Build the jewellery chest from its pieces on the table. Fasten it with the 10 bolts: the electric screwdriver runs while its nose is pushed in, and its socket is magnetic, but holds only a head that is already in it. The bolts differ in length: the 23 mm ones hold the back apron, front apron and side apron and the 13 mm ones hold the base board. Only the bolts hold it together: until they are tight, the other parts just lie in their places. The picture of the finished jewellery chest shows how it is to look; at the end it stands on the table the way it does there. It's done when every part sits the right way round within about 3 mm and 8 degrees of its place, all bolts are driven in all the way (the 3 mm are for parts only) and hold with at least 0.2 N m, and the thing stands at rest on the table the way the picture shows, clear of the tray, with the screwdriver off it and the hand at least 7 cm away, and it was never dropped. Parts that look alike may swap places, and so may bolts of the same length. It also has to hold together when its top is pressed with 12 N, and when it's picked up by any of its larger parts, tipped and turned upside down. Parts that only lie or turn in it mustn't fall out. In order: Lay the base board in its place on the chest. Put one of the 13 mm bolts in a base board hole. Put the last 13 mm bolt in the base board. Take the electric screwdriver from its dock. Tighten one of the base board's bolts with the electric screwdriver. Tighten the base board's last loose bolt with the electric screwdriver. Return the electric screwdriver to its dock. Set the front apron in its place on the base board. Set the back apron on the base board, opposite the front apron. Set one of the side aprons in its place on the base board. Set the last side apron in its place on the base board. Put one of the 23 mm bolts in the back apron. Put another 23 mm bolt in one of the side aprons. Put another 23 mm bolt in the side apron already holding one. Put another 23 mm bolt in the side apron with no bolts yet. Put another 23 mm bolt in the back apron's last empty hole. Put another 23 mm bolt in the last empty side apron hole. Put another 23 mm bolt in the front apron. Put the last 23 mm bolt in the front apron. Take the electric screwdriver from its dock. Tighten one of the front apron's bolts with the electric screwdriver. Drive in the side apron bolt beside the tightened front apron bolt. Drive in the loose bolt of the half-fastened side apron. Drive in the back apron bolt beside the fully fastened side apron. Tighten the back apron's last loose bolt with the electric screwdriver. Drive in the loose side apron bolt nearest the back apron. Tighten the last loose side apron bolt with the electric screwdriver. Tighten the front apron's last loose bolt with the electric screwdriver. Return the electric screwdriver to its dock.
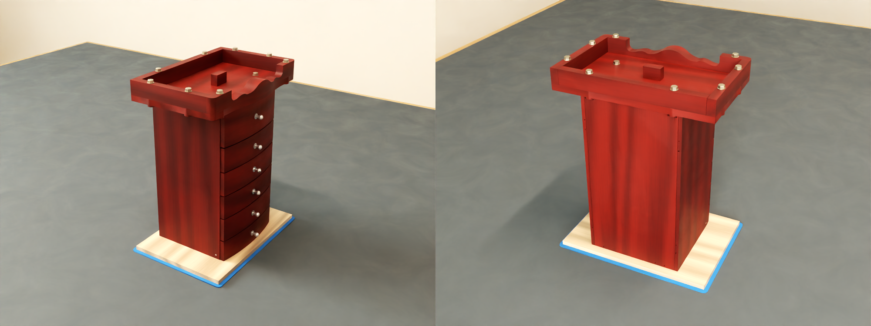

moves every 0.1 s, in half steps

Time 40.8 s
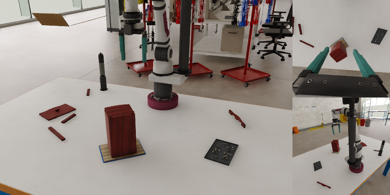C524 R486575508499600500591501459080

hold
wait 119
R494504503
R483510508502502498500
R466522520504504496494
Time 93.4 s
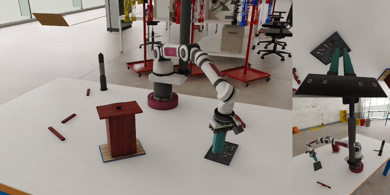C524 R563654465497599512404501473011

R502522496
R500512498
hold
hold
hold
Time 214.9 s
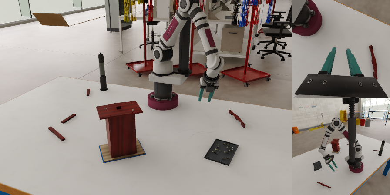C524 R571640552495590544600507497031

R616508489480490496500
R618508489480490496500
R616508489478490496500
R618506489477490493500
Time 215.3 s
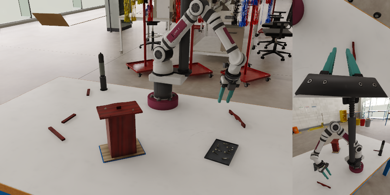C524 R591642550493594532600507503031

R618506489477490491497
R618506491477490491507
R618508491475490491500
R616508491475490491500
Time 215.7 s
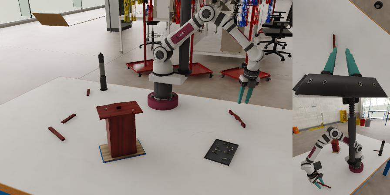C524 R618643548494599514599505511028

R606506492477490489500
R579504493483494490500
R553502494487496492500
R528502497492498495503
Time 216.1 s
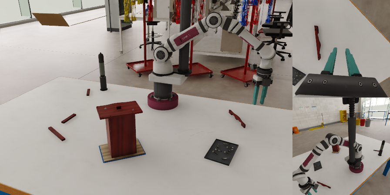C524 R634644547498600501599502515028

hold
R504500500500500498496
hold
hold
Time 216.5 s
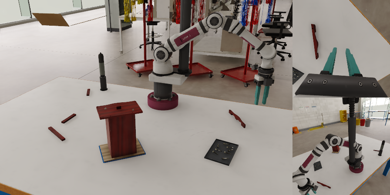C524 R636644547499600500599501516027

hold
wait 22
R496502502500500500503
R485506504
R469510511
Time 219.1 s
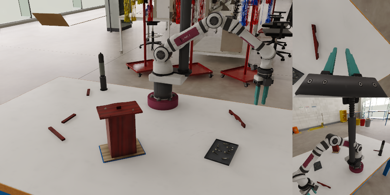C524 R634645548499600500599501516030

R444518518500500500494
R425524526500500502493
R414526529
R414526529
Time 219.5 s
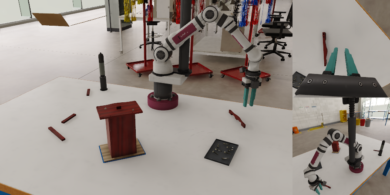C524 R621649552499600500599501516023

R423526526
R433526521500500500500
R450526517
R464528512500500502503
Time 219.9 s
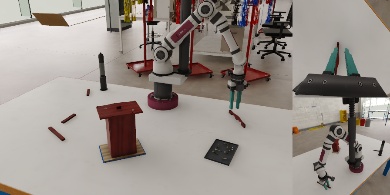C524 R607655557500600499599500516023

R481530506
R492528501
R498522500500502500495
R498514500
